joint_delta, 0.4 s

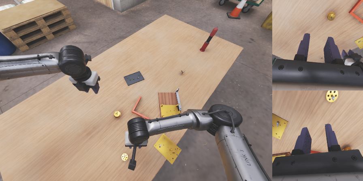R joints 67 15 -96 124 76 -87 100, 261 20 129, -21 4 -98, -16 99 7, 34. L joints 111 54 -111 119 98 -80 -117, 450 249 293, 0 0 -100, 1 -100 0, 34. Torso joints 344. Base. Head 8 60. Camera 226 10 716, 50 7 -87, 14 -99 0

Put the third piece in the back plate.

R447422464461449514548500 L500500500500500501501500 B500500500
